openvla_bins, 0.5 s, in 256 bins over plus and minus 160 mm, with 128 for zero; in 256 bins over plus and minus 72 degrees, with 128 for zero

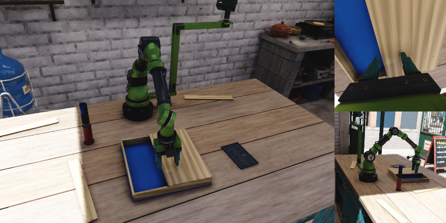R 3 203 942, 3 82 57, 95 -19 23, 58. Camera 751, 5 -84 -55

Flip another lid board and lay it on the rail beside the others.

128 117 120 128 128 128 159
